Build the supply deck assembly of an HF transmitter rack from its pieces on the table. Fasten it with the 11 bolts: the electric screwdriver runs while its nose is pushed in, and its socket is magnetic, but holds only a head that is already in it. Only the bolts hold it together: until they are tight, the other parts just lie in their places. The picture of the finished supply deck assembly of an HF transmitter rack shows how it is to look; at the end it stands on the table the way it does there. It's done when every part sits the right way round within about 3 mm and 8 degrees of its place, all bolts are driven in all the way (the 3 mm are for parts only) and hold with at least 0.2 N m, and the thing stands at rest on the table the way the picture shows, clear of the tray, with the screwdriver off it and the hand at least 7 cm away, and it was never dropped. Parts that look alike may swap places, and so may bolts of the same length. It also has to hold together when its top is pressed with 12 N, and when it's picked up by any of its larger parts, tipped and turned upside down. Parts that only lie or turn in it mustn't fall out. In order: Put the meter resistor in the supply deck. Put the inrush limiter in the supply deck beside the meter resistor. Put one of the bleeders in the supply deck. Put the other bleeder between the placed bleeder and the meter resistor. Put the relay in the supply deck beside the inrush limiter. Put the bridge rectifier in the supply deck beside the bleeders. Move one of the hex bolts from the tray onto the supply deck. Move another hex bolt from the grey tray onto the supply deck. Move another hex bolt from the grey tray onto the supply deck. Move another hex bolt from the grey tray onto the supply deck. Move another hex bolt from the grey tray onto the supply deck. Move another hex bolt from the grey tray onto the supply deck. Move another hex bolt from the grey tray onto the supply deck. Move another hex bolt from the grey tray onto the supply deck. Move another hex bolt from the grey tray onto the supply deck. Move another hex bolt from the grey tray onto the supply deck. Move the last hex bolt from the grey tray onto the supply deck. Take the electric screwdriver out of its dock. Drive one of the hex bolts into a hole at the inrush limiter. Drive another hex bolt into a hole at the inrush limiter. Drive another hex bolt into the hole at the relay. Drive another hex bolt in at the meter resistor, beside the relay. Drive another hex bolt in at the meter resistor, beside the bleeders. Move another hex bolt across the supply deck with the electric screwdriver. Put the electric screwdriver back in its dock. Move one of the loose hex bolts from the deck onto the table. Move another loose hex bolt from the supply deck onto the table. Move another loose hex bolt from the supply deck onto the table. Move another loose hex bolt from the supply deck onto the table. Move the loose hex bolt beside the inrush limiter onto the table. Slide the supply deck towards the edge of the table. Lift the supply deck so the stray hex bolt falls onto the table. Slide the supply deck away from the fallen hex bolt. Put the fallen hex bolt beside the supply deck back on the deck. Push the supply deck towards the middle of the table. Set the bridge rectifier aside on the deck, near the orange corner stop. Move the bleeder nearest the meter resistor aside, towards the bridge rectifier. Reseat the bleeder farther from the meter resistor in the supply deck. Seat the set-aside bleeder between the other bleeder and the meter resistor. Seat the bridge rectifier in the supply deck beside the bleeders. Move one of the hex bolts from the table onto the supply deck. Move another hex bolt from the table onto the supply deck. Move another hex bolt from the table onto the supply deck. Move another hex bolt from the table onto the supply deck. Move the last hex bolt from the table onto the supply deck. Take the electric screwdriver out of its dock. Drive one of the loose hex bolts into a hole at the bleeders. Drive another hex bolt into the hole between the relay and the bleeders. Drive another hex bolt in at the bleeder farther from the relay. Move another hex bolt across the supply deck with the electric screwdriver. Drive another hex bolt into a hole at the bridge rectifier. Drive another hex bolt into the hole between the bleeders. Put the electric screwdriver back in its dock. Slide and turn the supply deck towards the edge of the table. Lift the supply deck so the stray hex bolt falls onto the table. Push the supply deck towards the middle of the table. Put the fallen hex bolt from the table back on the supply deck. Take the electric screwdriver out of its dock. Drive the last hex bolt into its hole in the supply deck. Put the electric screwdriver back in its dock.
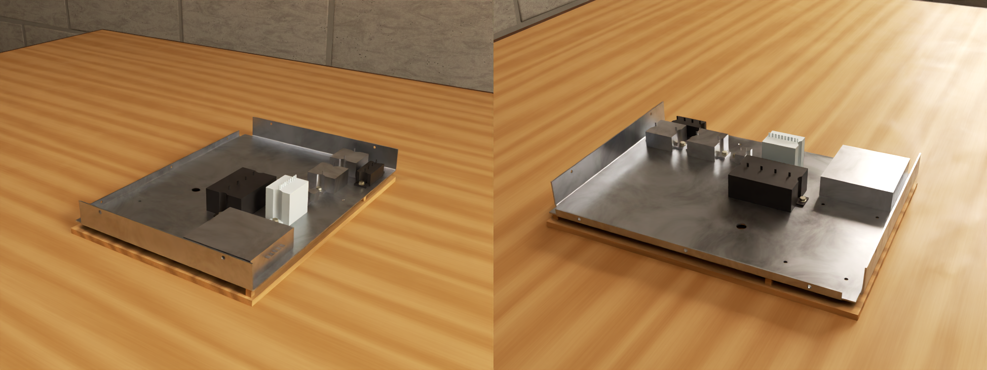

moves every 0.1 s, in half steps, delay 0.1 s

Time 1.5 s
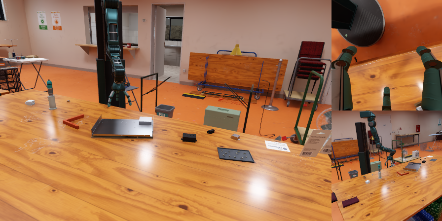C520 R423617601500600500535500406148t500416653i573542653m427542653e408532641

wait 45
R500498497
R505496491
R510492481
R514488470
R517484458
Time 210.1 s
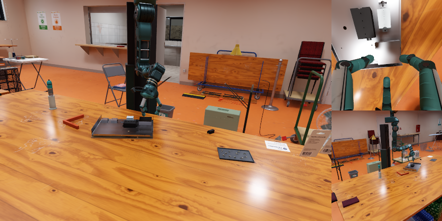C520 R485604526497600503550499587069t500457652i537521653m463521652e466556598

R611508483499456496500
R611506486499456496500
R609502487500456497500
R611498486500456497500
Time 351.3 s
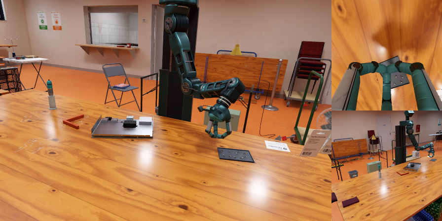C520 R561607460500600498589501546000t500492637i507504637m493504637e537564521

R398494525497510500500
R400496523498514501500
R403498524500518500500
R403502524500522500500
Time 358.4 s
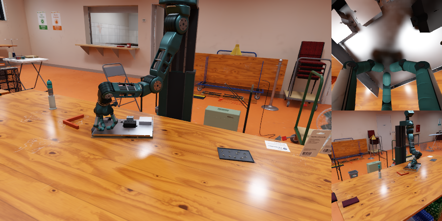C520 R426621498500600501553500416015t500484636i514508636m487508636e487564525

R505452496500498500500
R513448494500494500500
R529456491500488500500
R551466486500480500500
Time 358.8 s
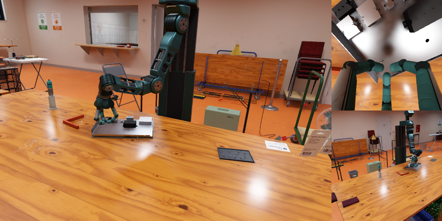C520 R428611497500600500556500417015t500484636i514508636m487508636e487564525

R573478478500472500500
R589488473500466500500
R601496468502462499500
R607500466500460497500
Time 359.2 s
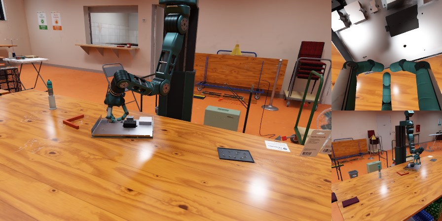C520 R444607492499600500572501431015t500484636i514508636m487508636e497567528

R607502466499460498500
R602500467499460498500
R601500465499460498500
R600500467499460498500
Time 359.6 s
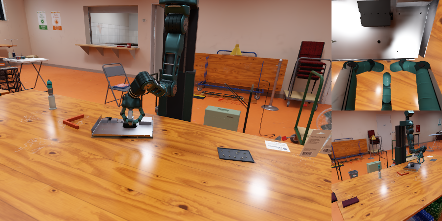C520 R466607485499600500589501455015t500484636i514508636m487508636e507570533

R601502471500460497500
R602502472500460497500
R603504471499460498500
R605504473499460498500
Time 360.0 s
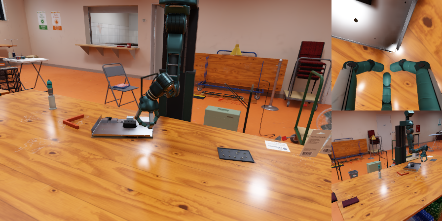C520 R488607478499600500599501483015t500484636i514508636m487508636e513571537

R605504473499458498500
R602502470500460497500
R601502468500460497500
R600504467500460497500
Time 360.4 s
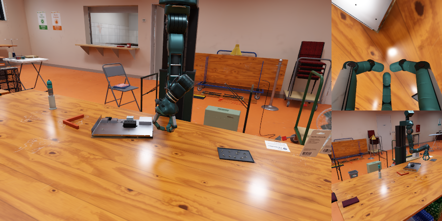C520 R510608472499600500599501512015t500484636i514508636m487508636e517571537

R600506467499460498500
R601506465499460498500
R604504466500460497500
R605502467500460497500
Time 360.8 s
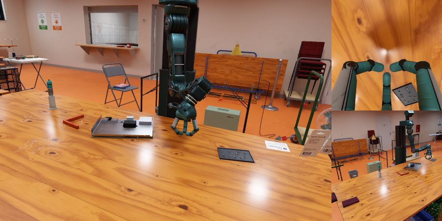C520 R531609465499600500591501541015t500484636i514508636m487508636e522570532

R605500470499460498500
R605500473499460498500
R602502472499460498500
R601502471499458498500
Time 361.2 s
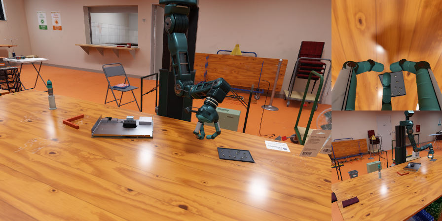C520 R553609459499600500575501566015t500484636i514508636m487508636e530567525

R602500470500460500500
R599500469500462497500
R586500472500468497500
R565502478499474498500
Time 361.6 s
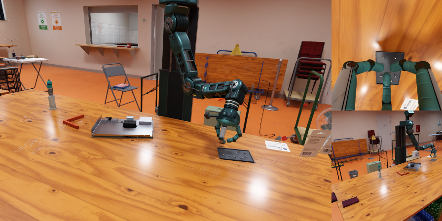C520 R574609453499600500554500584015t500484636i514508636m487508636e540562518

R544500484499482498500
R526500491499490498500
hold
hold
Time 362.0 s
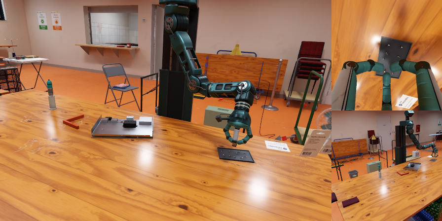C520 R583610450499600500544500590015t500484636i514508636m487508636e546558514

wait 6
R500500500
hold
hold
R500504500
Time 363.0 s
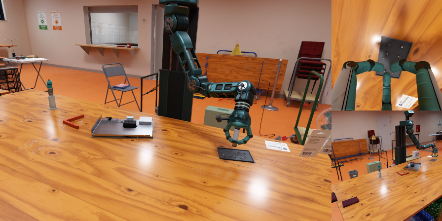C520 R583610450500600500544500590015t500484636i514508636m487508636e546558514

R499510498498500501500
R499522498497500503500
R500532500494502502500
R503540500494502502500
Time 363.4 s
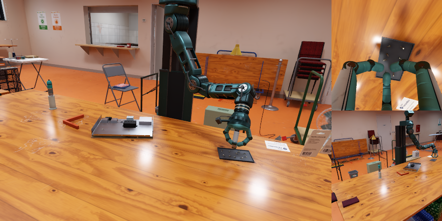C520 R583613449499600498544502590015t500484636i514508636m487508636e546558515

R503546500494502502500
R501542502494502502500
R498536501
R500528500
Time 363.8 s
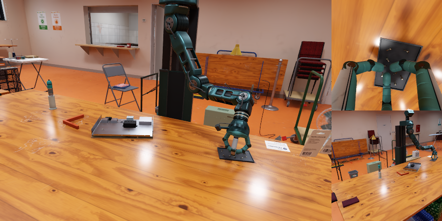C520 R583622449497600494545507589015t500484636i514508636m487508636e547559516

R500520497
R500514500
R500508500
R500504500
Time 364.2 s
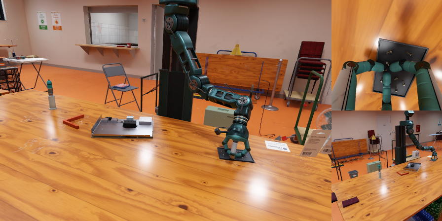C520 R583626449497600494545507589015t500484636i514508636m487508636e547558515

R500504500t500502500i499499500m501499500
Rt500505500i496498500m504498500
R498504501500498500500
R498504501500496500500t500504500i497498501m504498501
